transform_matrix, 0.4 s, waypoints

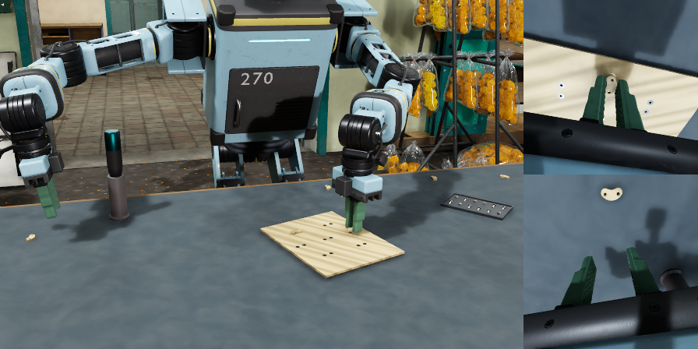R 484 -585 76, 0 15 -99, -100 4 1, 39. L 612 45 25, 0 0 -100, 96 28 0, 13. Base. Camera 1618 -414 513, -92 23 -32, 24 97 0
right matrix: -0.040 -0.999 -0.004 0.484 -0.988 0.039 0.151 -0.585 -0.151 0.010 -0.989 0.076; gripper: 0.039
left matrix: -0.278 0.961 0.001 0.612 0.961 0.278 -0.002 0.045 -0.002 0.000 -1.000 0.025; gripper: 0.013
base: 0.000 0.000 0.000

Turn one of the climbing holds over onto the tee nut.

right matrix: -0.210 -0.978 -0.007 0.463 -0.978 0.210 0.000 -0.641 0.001 0.007 -1.000 0.034; gripper: 0.038
left matrix: -0.278 0.961 0.001 0.612 0.961 0.278 -0.003 0.045 -0.003 0.000 -1.000 0.025; gripper: 0.010
